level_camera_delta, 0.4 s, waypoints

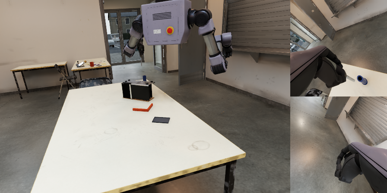R 663 281 1602, 1 100 1, 46 -1 89, 0, tips 16 41 108, 21 51 108, 5 44 69, -11 41 61, -27 38 55. L -53 222 2089, -2 100 3, -45 2 -89, 24, tips 16 -19 124, 21 -57 125, 5 -60 126, -12 -44 58, -28 -40 51. Base. Camera 591, -2 33 94, 100 7 0

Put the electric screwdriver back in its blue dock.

R499501499500500500500t500500500i500500499m500500499r500500499l500500499 L499500499500500500485t503457483i499519492m500521488r500501498l500500500 B521509492
